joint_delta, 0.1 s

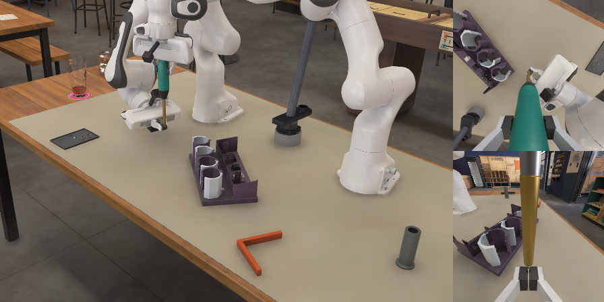R joints 0 17 -5 152 93 78 11, 429 -211 119, 17 96 -22, 98 -17 0, 2. L joints -77 -38 117 87 34 76 58, 432 -199 326, 0 0 -100, 36 -93 0, 36. Camera 1479 1068 888, -65 -61 -46, -70 72 4

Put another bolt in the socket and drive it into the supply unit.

R500498500501500500501498 L490509517498486496390490
